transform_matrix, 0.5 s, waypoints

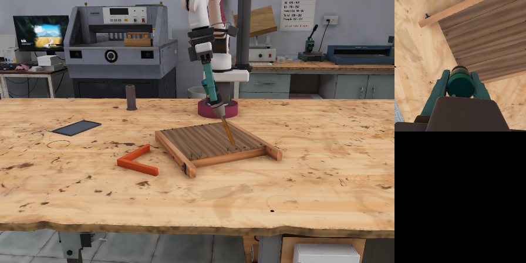R 480 -25 189, 3 20 -98, -100 1 -3, 35. Camera 1349 -32 384, -94 -4 -33, -4 100 -1
matrix: -0.006 -0.999 0.035 0.480 -0.981 0.013 0.196 -0.025 -0.196 -0.033 -0.980 0.189; gripper: 0.035

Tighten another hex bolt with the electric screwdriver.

matrix: -0.007 -1.000 0.009 0.491 -0.996 0.006 -0.091 -0.001 0.091 -0.010 -0.996 0.206; gripper: 0.025
